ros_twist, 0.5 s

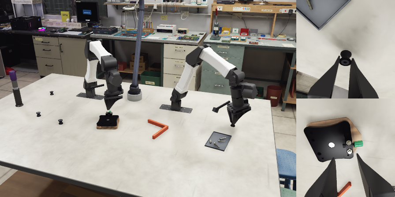R 334 -21 93, -3 12 -99, -93 -36 -2, 44. L 215 644 54, -14 22 -97, -87 -50 1, 24. Camera 1578 656 777, -86 -30 -41, -33 94 -1

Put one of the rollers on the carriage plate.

right_twist: {linear: {x: 0.131, y: -0.173, z: -0.004}, angular: {x: 0.11, y: 0.05, z: -0.46}}
right_gripper: {position: 0.044}
left_twist: {linear: {x: 0.153, y: -0.107, z: 0.019}, angular: {x: -0.10, y: 0.00, z: -0.98}}
left_gripper: {position: 0.019}
